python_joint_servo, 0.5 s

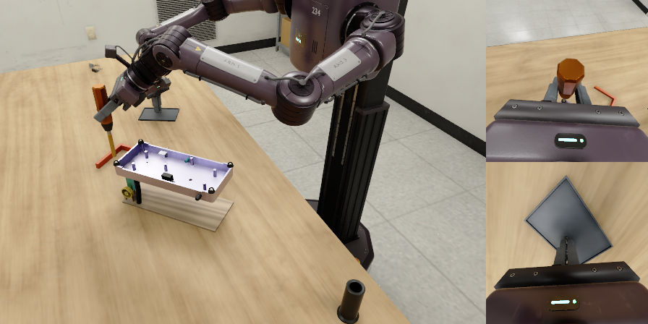R joints 65 57 -83 58 -71 -4 152, 512 -474 15, 0 0 -100, 88 47 0, 2. L joints 75 19 -62 72 -54 -40 96, 737 13 304, 73 -23 -64, -30 -95 0, 29. Torso joints 726. Base. Camera 757 924 782, -33 -73 -60, -91 41 0
right.servo_j([1.139, 0.989, -1.441, 1.016, -1.243, -0.075, 2.646])
right.gripper.move(0.002)
left.servo_j([1.318, 0.335, -1.075, 1.265, -0.943, -0.694, 1.682])
left.gripper.move(0.029)
torso.move(0.726)
base.move(0.000, 0.000, 0.000)

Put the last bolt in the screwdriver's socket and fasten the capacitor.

right.servo_j([1.161, 1.022, -1.429, 1.077, -1.271, -0.080, 2.620])
right.gripper.move(0.000)
left.servo_j([1.314, 0.337, -1.056, 1.324, -0.990, -0.706, 1.711])
left.gripper.move(0.020)
